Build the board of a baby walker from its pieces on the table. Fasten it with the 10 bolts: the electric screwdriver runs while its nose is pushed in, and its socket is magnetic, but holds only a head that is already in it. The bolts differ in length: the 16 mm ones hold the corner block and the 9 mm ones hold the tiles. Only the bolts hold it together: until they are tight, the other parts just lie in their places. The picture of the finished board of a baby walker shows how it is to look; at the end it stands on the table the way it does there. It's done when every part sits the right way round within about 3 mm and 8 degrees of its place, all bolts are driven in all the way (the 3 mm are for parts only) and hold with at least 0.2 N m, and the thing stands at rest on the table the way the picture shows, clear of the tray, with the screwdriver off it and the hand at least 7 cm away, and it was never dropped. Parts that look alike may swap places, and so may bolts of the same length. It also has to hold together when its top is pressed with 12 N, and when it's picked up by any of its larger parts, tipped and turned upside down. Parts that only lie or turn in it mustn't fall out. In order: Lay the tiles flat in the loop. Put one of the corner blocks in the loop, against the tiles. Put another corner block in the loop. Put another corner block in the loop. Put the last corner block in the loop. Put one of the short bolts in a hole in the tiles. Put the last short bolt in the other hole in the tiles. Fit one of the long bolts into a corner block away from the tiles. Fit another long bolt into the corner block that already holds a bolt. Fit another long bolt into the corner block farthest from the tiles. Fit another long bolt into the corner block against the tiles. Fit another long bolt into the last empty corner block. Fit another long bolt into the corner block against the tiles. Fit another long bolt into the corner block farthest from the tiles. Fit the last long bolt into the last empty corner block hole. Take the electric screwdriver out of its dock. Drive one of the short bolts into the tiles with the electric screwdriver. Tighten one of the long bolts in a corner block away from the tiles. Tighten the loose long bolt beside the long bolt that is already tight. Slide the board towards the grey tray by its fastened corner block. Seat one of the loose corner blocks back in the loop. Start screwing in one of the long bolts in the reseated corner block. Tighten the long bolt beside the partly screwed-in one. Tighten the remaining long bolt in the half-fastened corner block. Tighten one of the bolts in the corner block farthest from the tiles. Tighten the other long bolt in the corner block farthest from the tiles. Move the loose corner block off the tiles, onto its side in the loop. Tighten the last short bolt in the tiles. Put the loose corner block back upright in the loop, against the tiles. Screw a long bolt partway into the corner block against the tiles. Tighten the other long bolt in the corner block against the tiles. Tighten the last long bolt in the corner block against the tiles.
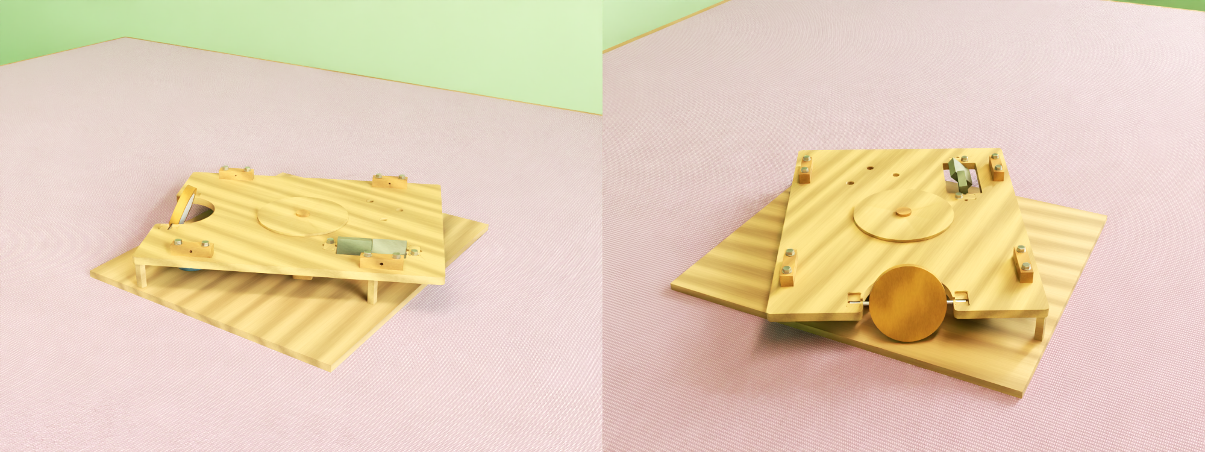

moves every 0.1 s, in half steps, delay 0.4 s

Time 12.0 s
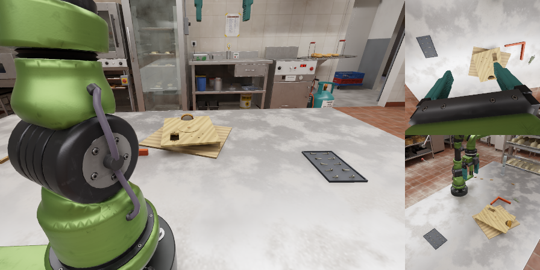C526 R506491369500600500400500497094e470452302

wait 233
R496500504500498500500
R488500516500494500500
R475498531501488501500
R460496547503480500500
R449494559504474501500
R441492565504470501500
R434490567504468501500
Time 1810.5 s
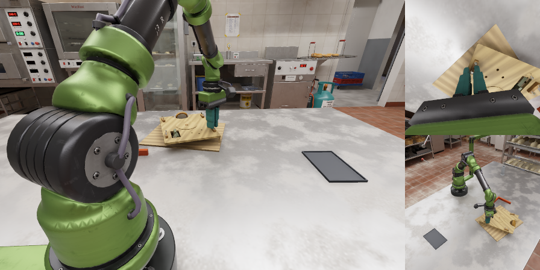C526 R503571407501600500432500427011e485475342

hold
hold
hold
hold
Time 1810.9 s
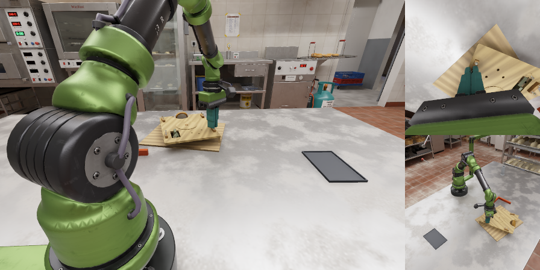C526 R503571407501600500432501427005e485475342

hold
hold
R500502500500508500500
R500502500500520500500
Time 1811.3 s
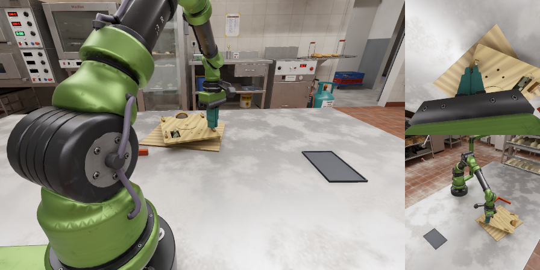C526 R503571407501600500432501427005e485475342

R500502500500528500500
R501502499500530500500
R501502499500530500500
R500502500500530500500
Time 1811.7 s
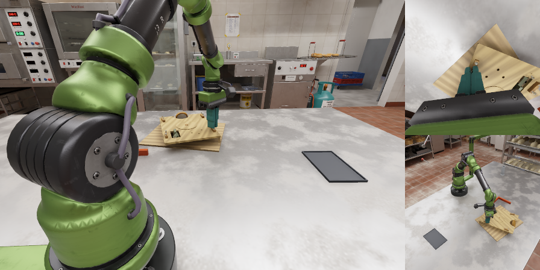C526 R503571407501600500431501428005e485475342

R500502500500528500500
R500502500500528500500
R501502499500528500500
R501502499500528500500
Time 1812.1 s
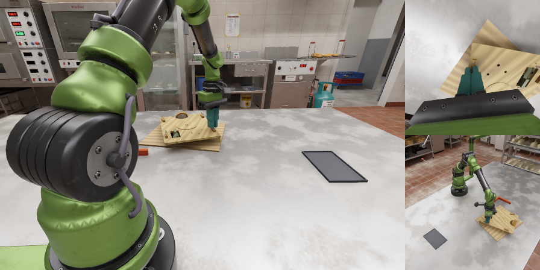C526 R503571407501600500417501443005e483475342

R500502500500530500500
R501502501500530500500
R501502501500528500500
R501502501500528500500
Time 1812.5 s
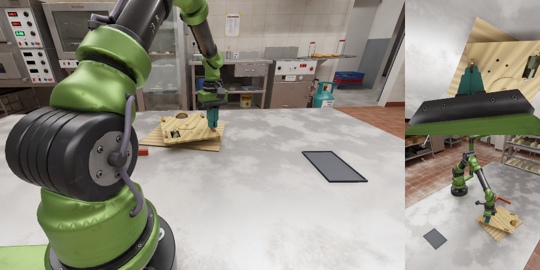C526 R503571407500600500408500462005e482475343

R501502501501528499500
R503500500501530499500
R503500500500530500500
R503502500500530500500
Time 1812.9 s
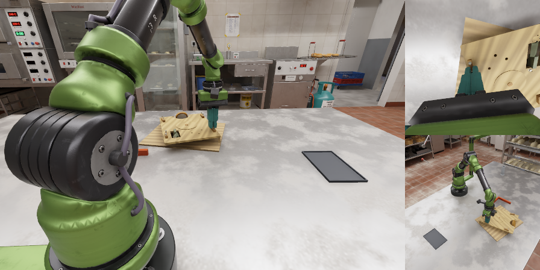C526 R503571407500600500402500482005e481475343

R503502500500530500500
R503500500501530499500
R503500500501528499500
R503502500500528500500
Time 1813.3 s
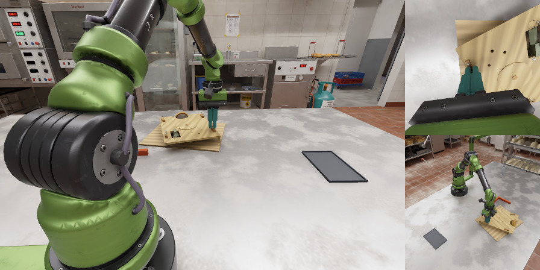C526 R503571407500600500400500503005e479475344

R503502500500520500500
hold
hold
hold
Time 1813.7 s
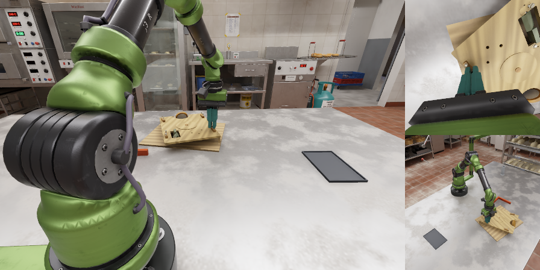C526 R503571407500600500403500523005e478475344

hold
hold
hold
hold
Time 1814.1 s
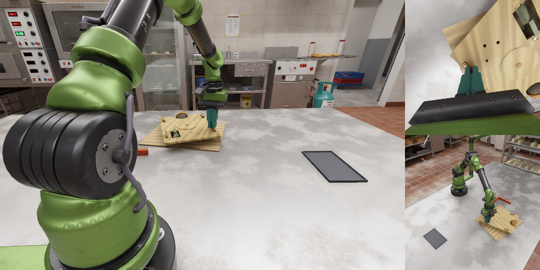C526 R503571407500600500405500532005e477475344

hold
hold
hold
hold
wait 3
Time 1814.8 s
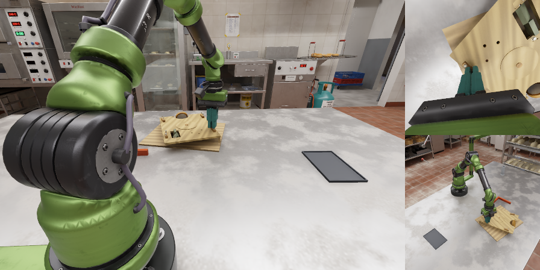C526 R503571407500600500405500532005e477475344

hold
hold
R503502500500500497514
R503502500500500497506
